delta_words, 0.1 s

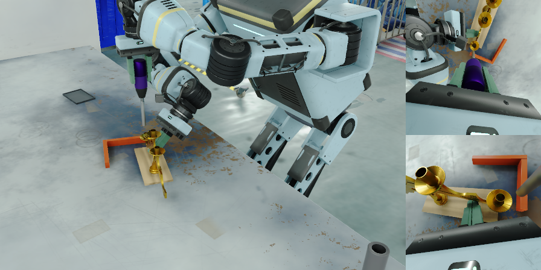R -141 661 1107, -59 69 -41, -57 1 82, 0. L -173 459 1169, 2 100 -2, -92 1 -39, 36. Base. Camera 1442, 0 48 88, 100 -1 0

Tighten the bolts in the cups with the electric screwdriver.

R left 1 down 10 away 1 tipaway 1 tipright 1 open 5 L left 1 near 1 tipaway 0 close 36 B500500500
